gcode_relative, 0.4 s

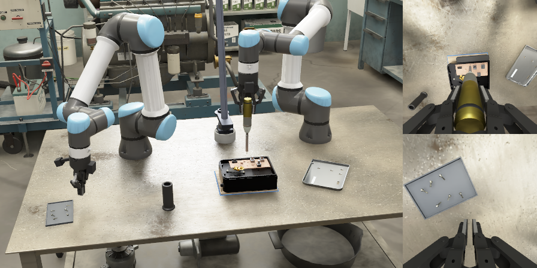R 465 -622 76, -7 -9 -99, -94 34 3, 8. L 343 29 295, 1 -1 -100, 12 99 -1, 37. Camera 2127 -377 1045, -90 11 -43, 14 99 -3

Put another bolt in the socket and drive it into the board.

T1 G91 G1 X12.5 Y-65.9 Z-3.5 A10.9 B-3.4 C27.1 S9.0
T2 G91 G1 X0.0 Y0.0 Z0.0 A0.0 B0.0 C0.0 S27.3
